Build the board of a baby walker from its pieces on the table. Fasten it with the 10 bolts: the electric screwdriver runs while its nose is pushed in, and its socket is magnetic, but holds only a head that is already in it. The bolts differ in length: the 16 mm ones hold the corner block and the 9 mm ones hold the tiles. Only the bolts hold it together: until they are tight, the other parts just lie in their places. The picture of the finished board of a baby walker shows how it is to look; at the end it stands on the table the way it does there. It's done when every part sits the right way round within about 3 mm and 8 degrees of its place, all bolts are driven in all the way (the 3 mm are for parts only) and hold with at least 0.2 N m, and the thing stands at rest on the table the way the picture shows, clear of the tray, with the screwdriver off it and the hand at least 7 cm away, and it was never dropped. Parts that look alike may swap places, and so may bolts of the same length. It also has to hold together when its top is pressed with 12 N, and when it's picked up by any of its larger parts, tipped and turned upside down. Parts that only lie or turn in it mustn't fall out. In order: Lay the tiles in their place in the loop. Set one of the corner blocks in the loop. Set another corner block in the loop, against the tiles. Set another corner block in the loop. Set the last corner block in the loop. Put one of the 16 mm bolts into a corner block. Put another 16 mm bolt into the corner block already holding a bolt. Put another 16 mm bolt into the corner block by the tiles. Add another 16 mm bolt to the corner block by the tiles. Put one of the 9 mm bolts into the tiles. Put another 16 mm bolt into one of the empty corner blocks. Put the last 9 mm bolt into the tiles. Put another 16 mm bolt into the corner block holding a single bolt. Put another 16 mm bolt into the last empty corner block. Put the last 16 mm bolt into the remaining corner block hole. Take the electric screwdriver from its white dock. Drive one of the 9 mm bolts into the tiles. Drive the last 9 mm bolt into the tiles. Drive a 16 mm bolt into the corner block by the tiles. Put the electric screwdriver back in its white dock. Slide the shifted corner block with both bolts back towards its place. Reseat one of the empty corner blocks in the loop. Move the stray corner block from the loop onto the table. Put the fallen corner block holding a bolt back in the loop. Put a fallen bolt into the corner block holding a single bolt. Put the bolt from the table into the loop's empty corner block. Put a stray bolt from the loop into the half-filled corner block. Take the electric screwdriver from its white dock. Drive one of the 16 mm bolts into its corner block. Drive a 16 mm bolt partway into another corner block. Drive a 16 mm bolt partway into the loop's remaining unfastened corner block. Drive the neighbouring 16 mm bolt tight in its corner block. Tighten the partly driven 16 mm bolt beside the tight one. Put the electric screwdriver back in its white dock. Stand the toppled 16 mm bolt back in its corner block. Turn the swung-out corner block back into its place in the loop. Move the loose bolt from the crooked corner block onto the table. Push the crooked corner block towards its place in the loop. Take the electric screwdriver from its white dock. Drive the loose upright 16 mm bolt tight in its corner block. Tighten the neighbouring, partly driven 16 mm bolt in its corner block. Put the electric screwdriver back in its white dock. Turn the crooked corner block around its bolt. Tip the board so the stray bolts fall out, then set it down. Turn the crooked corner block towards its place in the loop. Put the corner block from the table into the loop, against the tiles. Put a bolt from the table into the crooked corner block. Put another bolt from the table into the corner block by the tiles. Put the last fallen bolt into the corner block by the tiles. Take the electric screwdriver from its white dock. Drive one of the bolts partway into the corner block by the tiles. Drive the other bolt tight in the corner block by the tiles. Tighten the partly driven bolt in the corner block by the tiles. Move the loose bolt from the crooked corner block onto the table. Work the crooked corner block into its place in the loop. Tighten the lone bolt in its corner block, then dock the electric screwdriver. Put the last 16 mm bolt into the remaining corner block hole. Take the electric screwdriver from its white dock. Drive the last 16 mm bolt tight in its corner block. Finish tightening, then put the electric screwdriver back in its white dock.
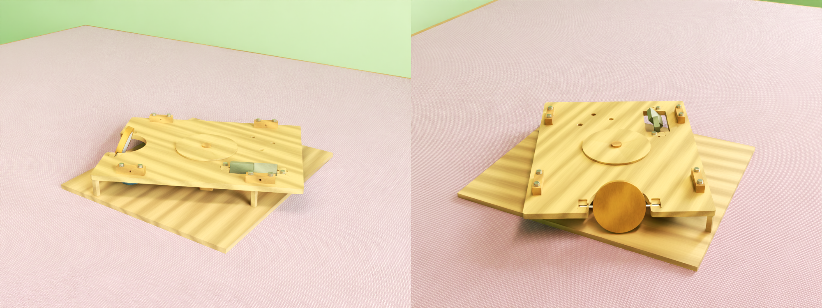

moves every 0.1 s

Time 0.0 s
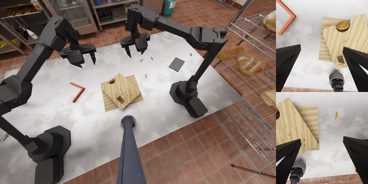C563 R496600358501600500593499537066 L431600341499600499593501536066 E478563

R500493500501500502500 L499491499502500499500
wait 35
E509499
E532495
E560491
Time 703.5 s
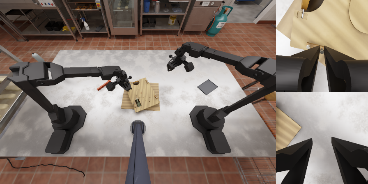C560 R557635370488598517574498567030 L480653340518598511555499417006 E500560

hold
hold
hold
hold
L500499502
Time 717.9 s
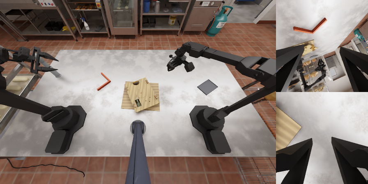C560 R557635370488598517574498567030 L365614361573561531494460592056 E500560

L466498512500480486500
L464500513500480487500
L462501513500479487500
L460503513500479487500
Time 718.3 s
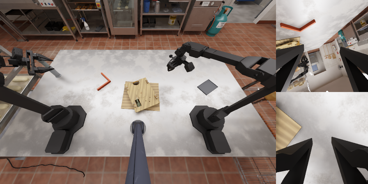C560 R557635370488598517574498567030 L354616364573551546468466588056 E500560

L459503512501479487500
L457504511501479487500
L455504509501479487500
L453504507501479487500
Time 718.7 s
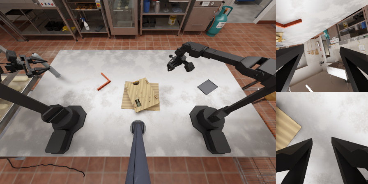C560 R557635370488598517574498567030 L341619366568540561444474579056 E500560

L451505504501480487500
L450506501502480488500
L450507498502479488500
L451508496502479488500
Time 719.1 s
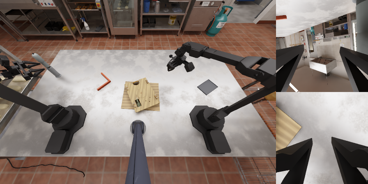C560 R557635370488598517574498567030 L327623366558531575425484565056 E500560

L451508494502479487500
L453510496502480487500
L456511501502480488500
L469512512502483490500
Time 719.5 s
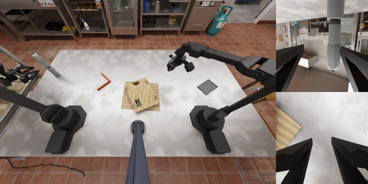C560 R557635370488598517574498567030 L313628365545522587412497547056 E500560

L484511524502488493500
L498508528502493496500
L506505527
L507501519
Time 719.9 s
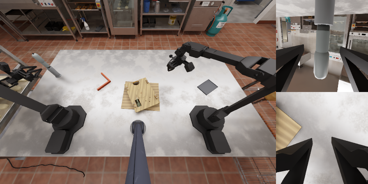C560 R557635370488598517574498567030 L312631372539519590408501540056 E500560

hold
hold
hold
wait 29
L499497503501499501488
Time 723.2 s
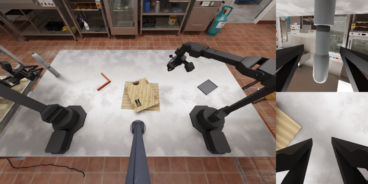C560 R557634370488598517574498567030 L312632374539519590408501539056 E500560

L501497507
L503498513
L508499523
L511500530501500502500
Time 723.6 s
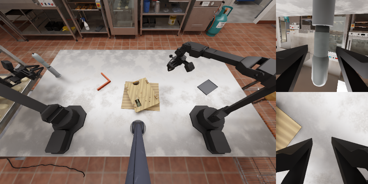C560 R557634370488598517574498567030 L313632376538519590408501539044 E500560

L511499531
L509498527501500502500
L505496520
L501496514
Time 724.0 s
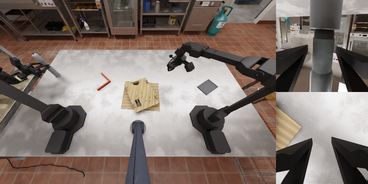C560 R557634370488598517574498567030 L318634384539520590408501539044 E500560

L499495509501499501460
L498495506501499501460
L497494504501499501460
hold
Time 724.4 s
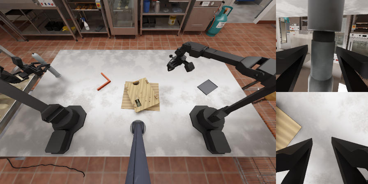C560 R557634370488598517574498567030 L318634386538520590408501539044 E500560

L497493503502500501500
L498493503502500501464
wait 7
L498493503502500502500
hold
hold
hold
hold
hold
